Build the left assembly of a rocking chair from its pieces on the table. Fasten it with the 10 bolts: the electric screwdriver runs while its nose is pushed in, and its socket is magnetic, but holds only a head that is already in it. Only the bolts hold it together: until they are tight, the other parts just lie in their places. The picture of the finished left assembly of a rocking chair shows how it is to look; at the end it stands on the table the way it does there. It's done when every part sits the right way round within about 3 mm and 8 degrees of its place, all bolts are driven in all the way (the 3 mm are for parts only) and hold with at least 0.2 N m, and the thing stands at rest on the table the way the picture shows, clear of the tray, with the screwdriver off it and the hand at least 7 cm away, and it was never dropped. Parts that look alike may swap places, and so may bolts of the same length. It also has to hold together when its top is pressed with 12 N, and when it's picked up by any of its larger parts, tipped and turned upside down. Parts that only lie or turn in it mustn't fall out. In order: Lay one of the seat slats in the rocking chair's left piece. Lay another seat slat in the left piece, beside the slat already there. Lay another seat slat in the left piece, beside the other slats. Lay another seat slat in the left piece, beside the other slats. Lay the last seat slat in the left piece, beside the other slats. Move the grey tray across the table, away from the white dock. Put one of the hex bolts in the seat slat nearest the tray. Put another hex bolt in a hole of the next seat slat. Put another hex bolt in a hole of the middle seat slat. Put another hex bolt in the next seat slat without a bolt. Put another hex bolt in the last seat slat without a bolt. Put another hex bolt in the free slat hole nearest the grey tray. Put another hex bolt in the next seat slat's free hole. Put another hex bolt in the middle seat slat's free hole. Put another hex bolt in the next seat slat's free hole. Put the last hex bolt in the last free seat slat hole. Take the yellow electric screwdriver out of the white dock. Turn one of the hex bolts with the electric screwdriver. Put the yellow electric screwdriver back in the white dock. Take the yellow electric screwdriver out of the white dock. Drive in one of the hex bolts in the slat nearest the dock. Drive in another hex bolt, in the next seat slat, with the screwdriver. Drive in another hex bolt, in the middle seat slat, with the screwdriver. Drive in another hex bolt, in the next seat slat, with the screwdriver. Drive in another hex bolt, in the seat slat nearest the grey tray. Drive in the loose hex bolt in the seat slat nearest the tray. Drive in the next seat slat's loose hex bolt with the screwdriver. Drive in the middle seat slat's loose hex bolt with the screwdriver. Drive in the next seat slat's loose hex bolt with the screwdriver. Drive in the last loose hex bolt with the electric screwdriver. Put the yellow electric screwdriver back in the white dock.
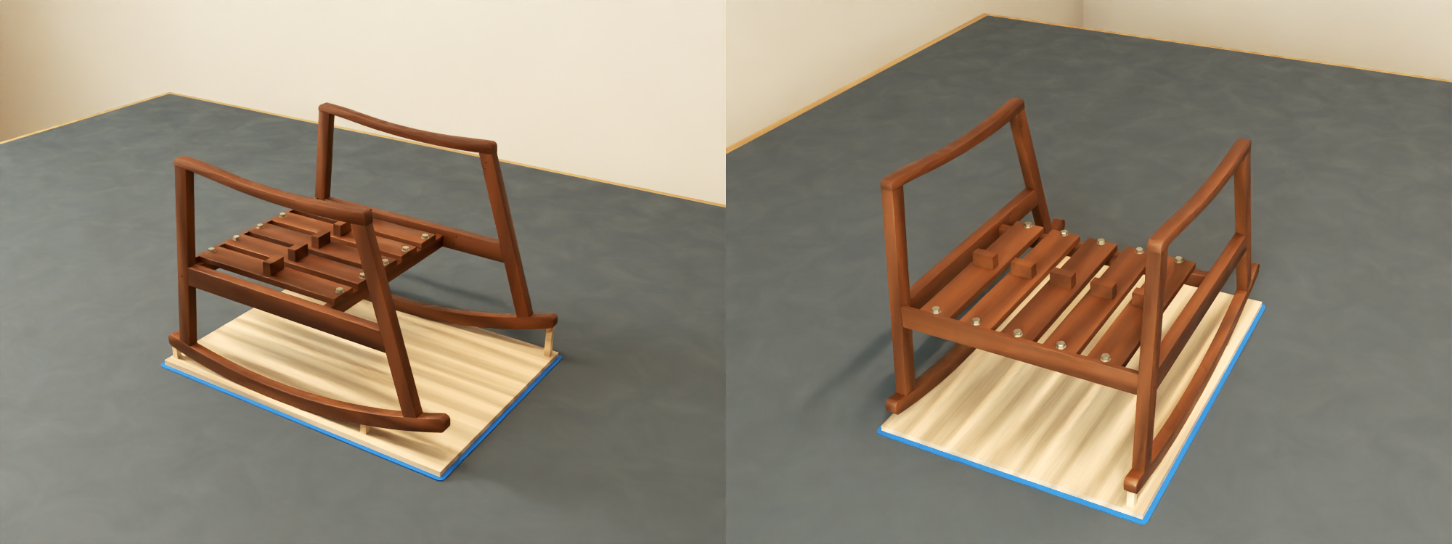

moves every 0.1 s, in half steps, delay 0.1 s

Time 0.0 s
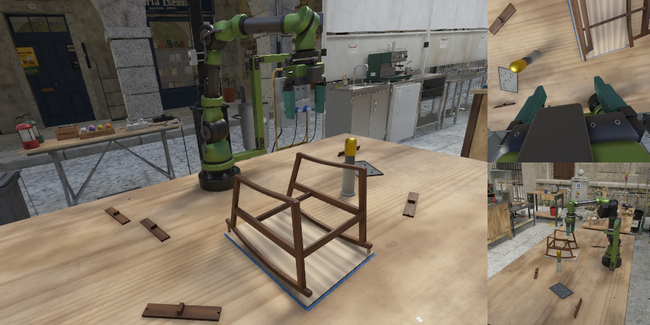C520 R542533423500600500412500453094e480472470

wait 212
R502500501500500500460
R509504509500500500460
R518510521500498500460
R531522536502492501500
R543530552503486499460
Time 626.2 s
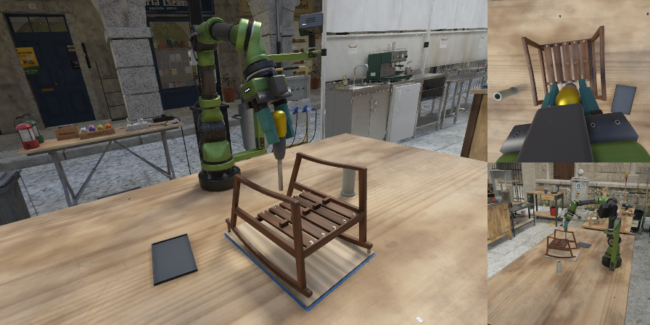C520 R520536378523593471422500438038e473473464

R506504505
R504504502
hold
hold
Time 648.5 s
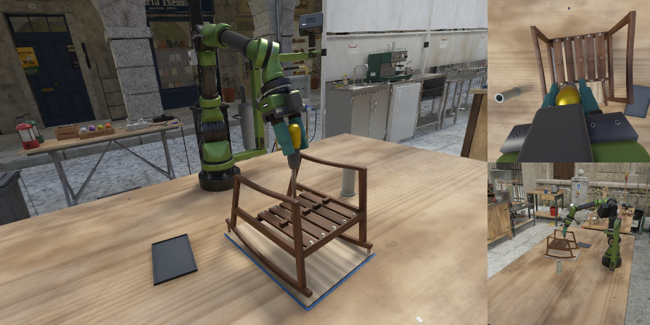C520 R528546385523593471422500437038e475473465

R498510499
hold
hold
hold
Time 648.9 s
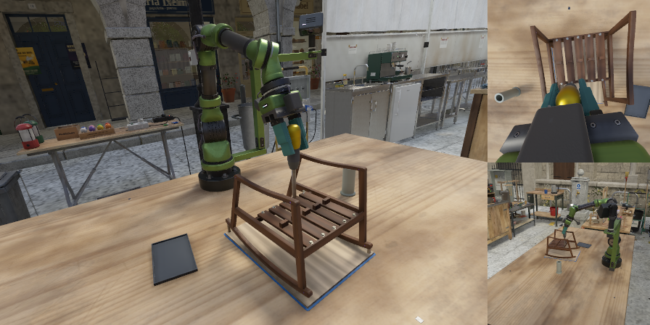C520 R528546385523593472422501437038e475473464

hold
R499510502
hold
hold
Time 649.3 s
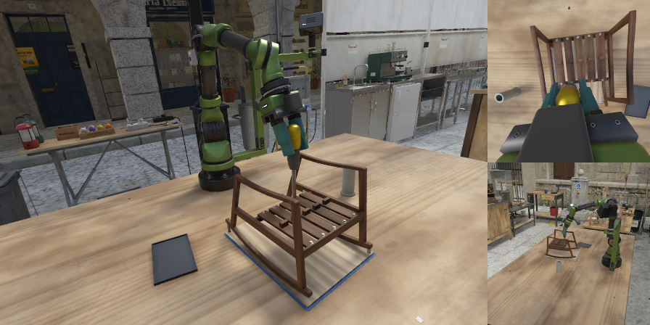C520 R528546385524593471422500438038e475473465

R500510500
hold
R498510499
R498512499
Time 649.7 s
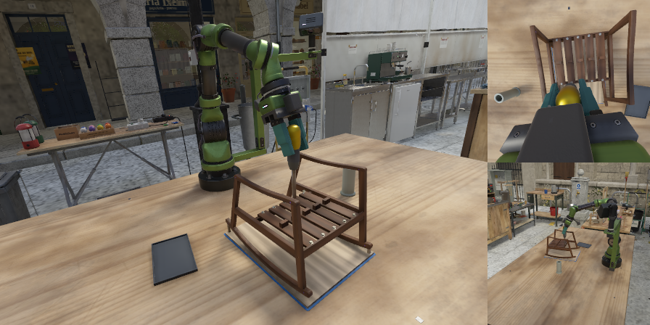C520 R528546385523593471422500438038e475473465

hold
hold
hold
hold
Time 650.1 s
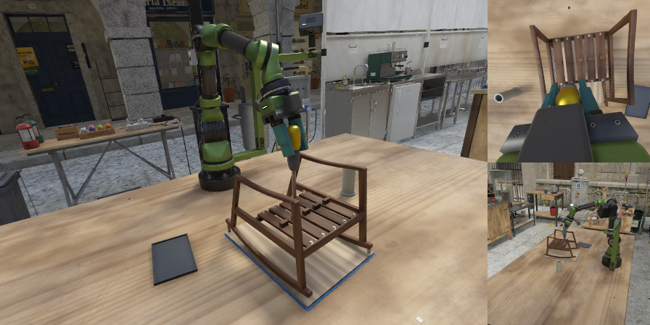C520 R528546385524593472422501437038e475473464

hold
R498508499
R500504500
R498500499
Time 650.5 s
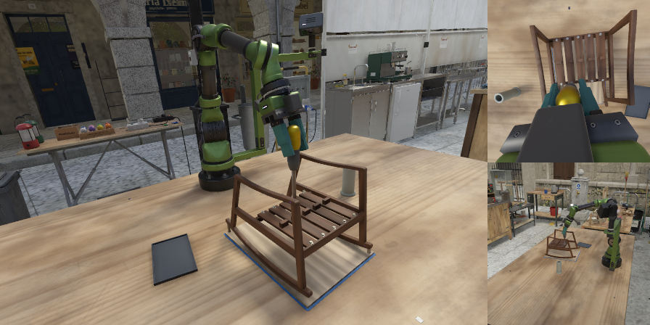C520 R528546384524593471422501437038e475473464

R498498499
R498504499
R500508500
R500512500
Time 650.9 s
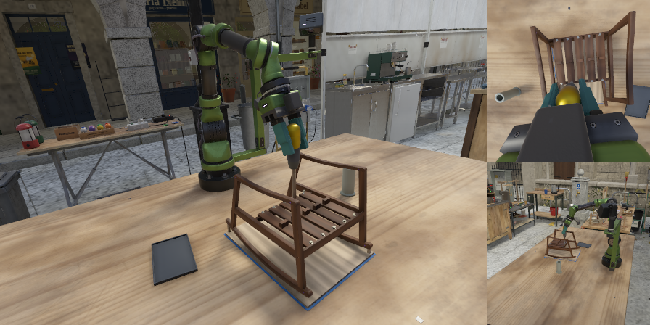C520 R528546384524593472422501437038e475473465

R500516500
hold
R498512499
hold
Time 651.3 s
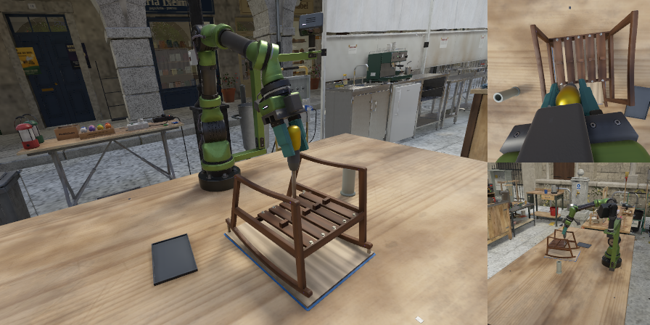C520 R528547384524593471422501437038e475473464

hold
hold
hold
hold
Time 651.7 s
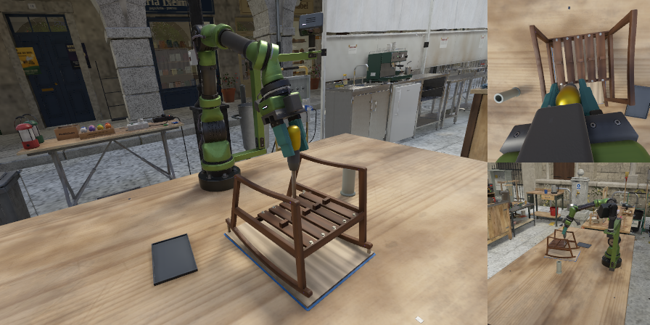C520 R528547384524593471422501437038e475473464

hold
hold
hold
hold
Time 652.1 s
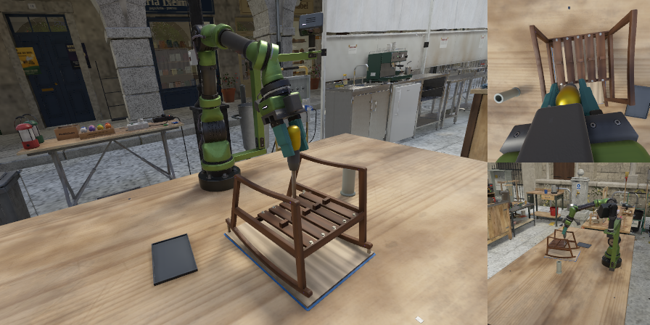C520 R528547384524593471422501437038e475473464

hold
hold
hold
hold
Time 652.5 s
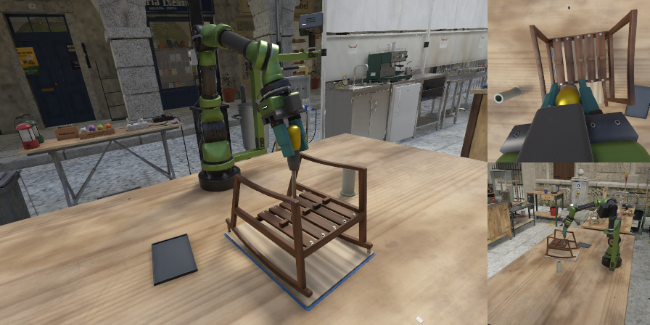C520 R528547384524593471422501437038e475473464

hold
hold
hold
hold
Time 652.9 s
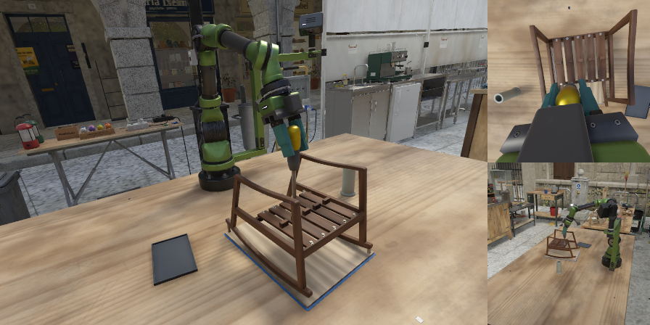C520 R528547384524593471422501438038e475473464

hold
hold
hold
hold
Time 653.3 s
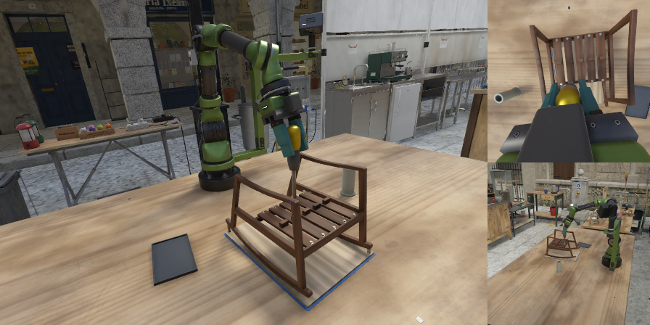C520 R528547384524593471422501438038e475473464

hold
hold
hold
hold
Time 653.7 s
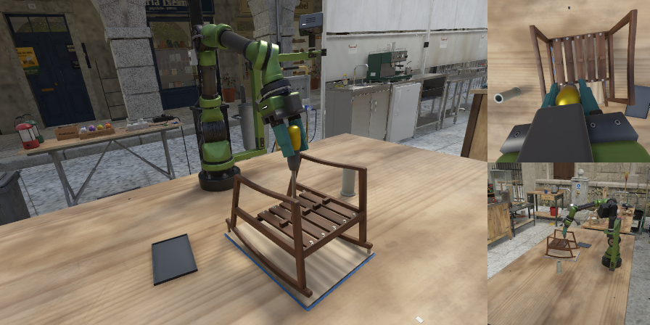C520 R528547384524593471422501438038e475473464

hold
hold
hold
hold
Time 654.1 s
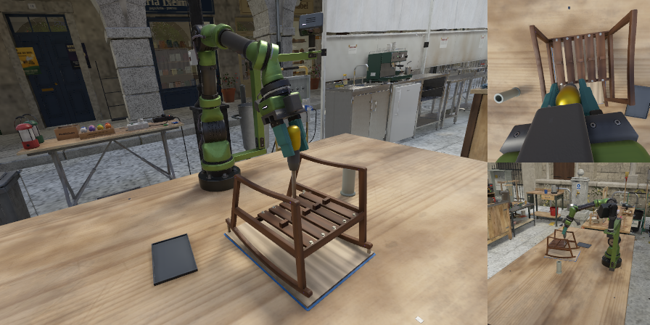C520 R528547384524593471422501438038e475473464

hold
hold
hold
hold
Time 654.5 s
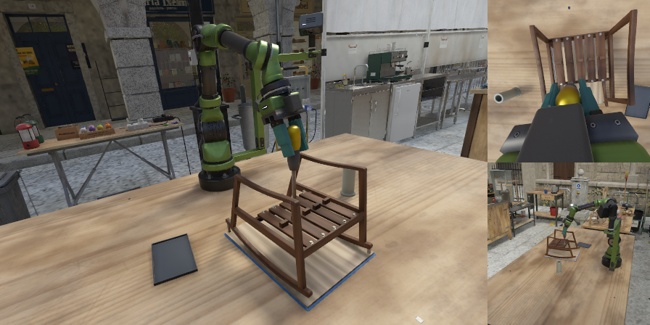C520 R528547384524593471422501438038e475473464

hold
hold
hold
hold
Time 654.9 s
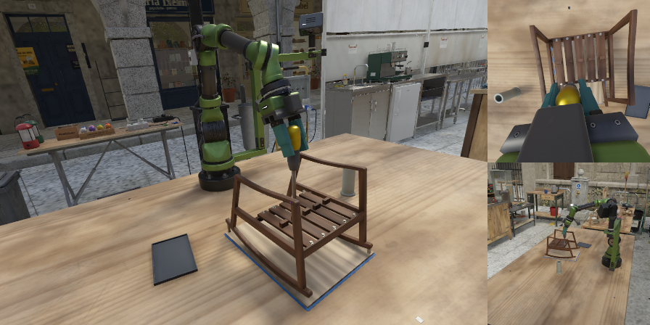C520 R528547384524593471422501438038e475473464

R500500500
R502484501
R508466506
R518448514
